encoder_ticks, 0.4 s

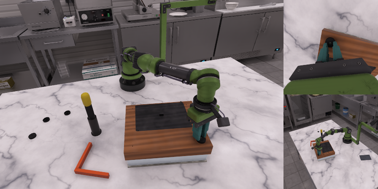R joints 3 73 74 34 149 -113 51, 590 142 118, 5 1 -100, 26 -97 0, 18. Camera 941 -127 592, -80 16 -58, 23 97 -5
2084,2881,2888,2439,3740,764,2633,18

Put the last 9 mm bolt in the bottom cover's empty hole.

2084,2881,2888,2438,3740,764,2633,9
